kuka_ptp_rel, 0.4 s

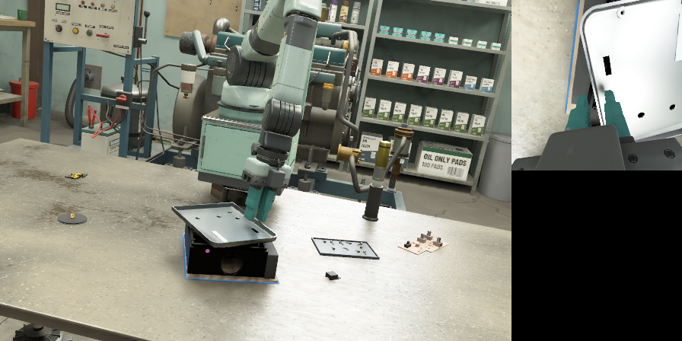R joints -33 45 -12 118 4 15 -22, 402 108 95, 8 -10 -99, 67 -73 13, 22. Camera 1536 284 501, -95 -16 -26, -20 97 14

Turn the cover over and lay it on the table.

PTP_REL {A1 7.15, A2 -5.69, A3 4.47, A4 0.93, A5 1.21, A6 4.59, A7 -3.50}
GRIP(25.3)
